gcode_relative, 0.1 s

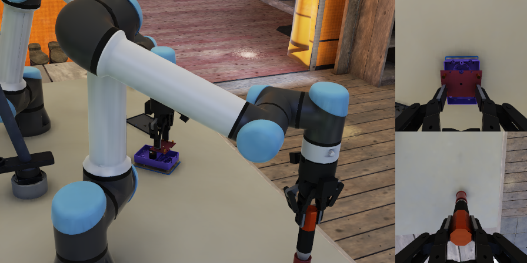R 510 -644 216, 0 0 -100, 100 -9 0, 32. L 415 3 98, 0 1 -100, -74 -68 -1, 52. Camera -117 -1371 876, 39 80 -45, 91 -41 4

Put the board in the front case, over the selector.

T1 G91 G1 X0.0 Y0.0 Z0.0 A0.0 B0.0 C0.0 S22.7
T2 G91 G1 X-0.2 Y-1.2 Z-2.2 A0.1 B0.1 C0.2 S41.8
